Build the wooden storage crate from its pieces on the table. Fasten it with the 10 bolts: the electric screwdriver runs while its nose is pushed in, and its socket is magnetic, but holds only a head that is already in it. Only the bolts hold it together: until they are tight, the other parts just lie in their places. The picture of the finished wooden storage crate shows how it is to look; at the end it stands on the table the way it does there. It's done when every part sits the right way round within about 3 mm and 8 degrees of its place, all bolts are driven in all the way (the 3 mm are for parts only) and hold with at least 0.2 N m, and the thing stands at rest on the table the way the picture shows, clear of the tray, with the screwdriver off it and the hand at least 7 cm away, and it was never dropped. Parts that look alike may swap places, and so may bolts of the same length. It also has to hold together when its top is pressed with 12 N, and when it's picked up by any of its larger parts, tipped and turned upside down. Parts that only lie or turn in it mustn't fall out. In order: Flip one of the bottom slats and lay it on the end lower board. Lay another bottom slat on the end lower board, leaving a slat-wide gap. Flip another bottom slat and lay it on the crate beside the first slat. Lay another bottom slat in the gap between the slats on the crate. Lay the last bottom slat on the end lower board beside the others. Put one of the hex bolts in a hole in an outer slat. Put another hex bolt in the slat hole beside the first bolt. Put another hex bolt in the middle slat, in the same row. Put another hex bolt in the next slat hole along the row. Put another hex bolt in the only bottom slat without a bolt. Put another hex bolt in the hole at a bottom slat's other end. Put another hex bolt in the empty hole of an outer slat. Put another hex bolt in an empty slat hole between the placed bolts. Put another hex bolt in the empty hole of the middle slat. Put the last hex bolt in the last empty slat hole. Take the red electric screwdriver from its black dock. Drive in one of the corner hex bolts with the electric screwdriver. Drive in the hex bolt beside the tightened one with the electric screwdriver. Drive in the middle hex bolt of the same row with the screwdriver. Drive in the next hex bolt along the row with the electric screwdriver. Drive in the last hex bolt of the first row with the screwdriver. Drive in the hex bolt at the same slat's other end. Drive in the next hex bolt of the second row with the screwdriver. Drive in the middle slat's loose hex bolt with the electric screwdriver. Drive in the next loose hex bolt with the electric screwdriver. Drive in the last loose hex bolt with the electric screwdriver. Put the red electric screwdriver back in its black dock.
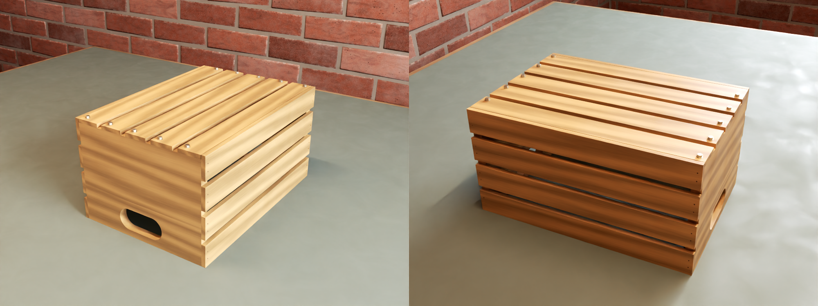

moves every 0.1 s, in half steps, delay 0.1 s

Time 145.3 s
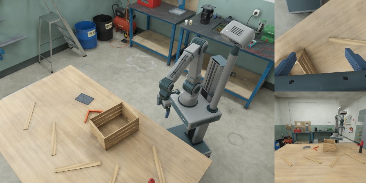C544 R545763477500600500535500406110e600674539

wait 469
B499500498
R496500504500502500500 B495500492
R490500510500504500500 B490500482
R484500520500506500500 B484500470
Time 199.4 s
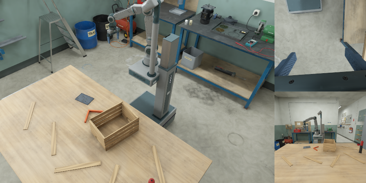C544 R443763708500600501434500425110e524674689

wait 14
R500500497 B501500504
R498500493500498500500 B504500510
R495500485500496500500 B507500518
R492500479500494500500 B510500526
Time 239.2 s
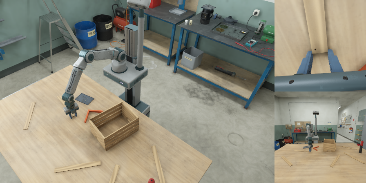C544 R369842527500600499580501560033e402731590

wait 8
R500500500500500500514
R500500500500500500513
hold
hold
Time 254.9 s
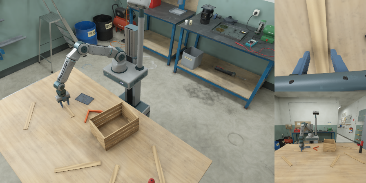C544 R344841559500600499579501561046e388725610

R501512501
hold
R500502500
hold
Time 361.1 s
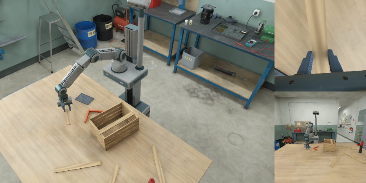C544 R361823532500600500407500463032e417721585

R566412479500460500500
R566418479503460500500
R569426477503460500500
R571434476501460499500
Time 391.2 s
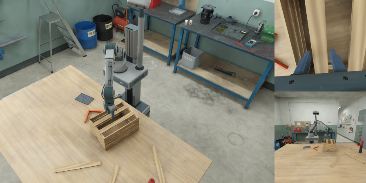C544 R453801501500600500562500422042e453709582

R492452529500490500500
R485452554500480500500
R478456576500470500500
R475460589500466500500
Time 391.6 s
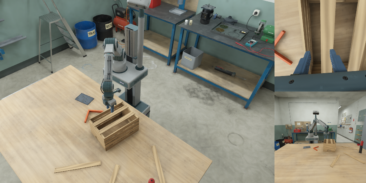C544 R451792510500600499572500431042e451699592

R473462593501464499500
R475462594503462500500
R473462596501462501500
R475462597500464500500
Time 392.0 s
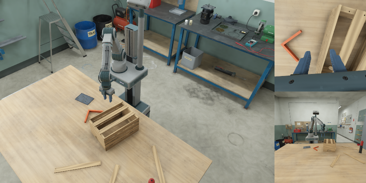C544 R445784531499600499589500454042e448687608

R475462597501464499500
R480464588503466500500
R483468577501470501500
R488476557501478501500
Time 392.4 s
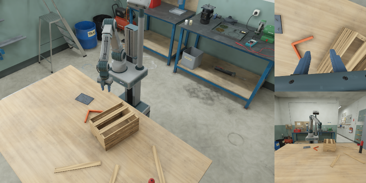C544 R441777548500600499597500475042e449679625

R489482539501484499500
R495492520
R499496507
hold
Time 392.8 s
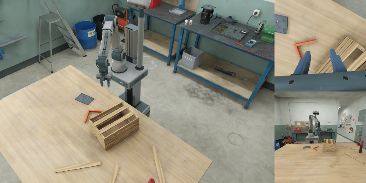C544 R440775552500600500598500480042e450677630

hold
hold
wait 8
B499500502
R504500498500498500500 B495500507
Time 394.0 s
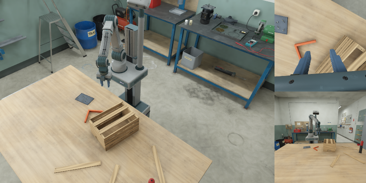C544 R440775552500600500598500480042e450677630

R513500498500496500500 B489500516
R525498496499494501500 B483500526
R535498495499492501500 B478499536
R539500493500490500500 B472499544
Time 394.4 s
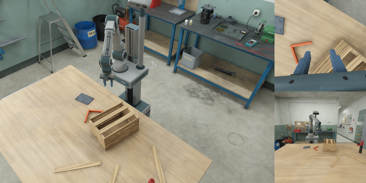C544 R451775554500600499599500488042e457677633

R538500495500492500500 B467498551
R534498499500492500500 B462498556
R533498500500494500500 B458497564
R530500500500494500500 B454497569
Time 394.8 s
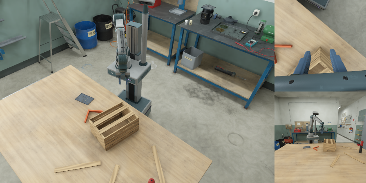C544 R488775566500600500599500511042e472678643

R528500502500494500500 B450497575
R524500503500494500500 B447496578
R520500505500494500500 B444496583
R521500506 B443495587
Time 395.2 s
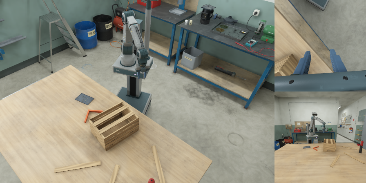C544 R526775592500600500593500536042e490678662

R516498507500496500500 B441495588
R510498507 B441495589
B440495587
B441495588
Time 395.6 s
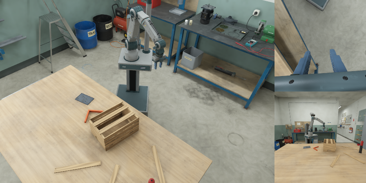C544 R558775630500600500580500560042e504678688

R499500499 B442495587
R497500497 B444495584
R493500493 B446495580
R490500490499502499500 B449496576
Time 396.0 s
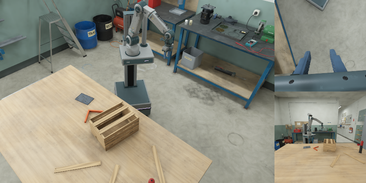C544 R577775672500600500563500577042e511678715

R487500488499504499500 B452496570
R484500482500506500500 B456497564
R482500481501506501500 B460497559
R482500478500506500500 B465497551
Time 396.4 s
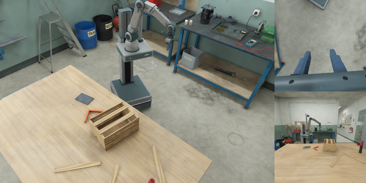C544 R582775701500600500552500585042e510678737

R484500476500506500500 B470498544
R482498472500506500500 B475498535
R481500468500508500500 B481499527
R482500469500508500500 B486499520
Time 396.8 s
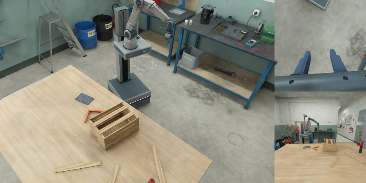C544 R580775720500600500545500589042e507677750

R482500469500508500500 B492499510
R482500469501508499500 B499499505
R485500475501508499500 B508499502
R491502480 B517499502
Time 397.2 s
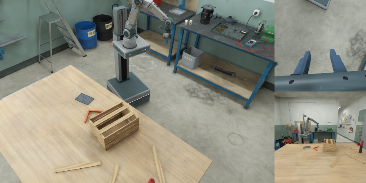C544 R576775717501600500549500587042e505677750

B526499505
R500502497 B535500507
R503500503 B543500509
R504500504 B551500508
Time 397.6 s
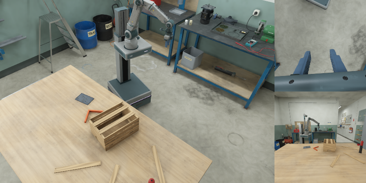C544 R581775706501600500550500587042e512677739

B557500506
B563501506
B568501506
B572501505
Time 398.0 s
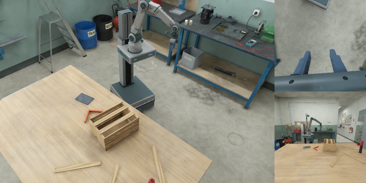C544 R595775687501600500550500587042e525677718

R500500497 B575501503
R498500496 B576501503
B576501502
B575501502
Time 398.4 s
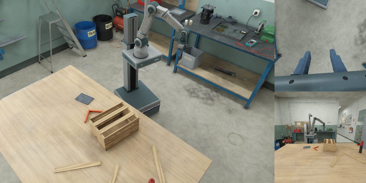C544 R611775662501600500549500587042e542677693

R499500499 B573501501
R497500497500502500500 B569501500
B564501499
R499498499 B559501499
